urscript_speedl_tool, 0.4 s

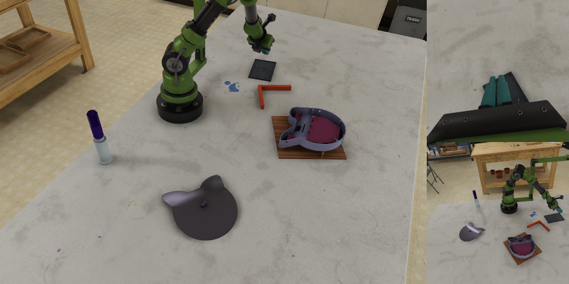R 233 739 1306, 37 76 53, 83 -1 -56, 6. Camera 811, 1 70 71, 100 -1 0

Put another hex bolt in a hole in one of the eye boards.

speedl(in_tool([0.057, 0.008, -0.072, -0.01, -0.11, 0.01]), a=5)
rq_move(245)
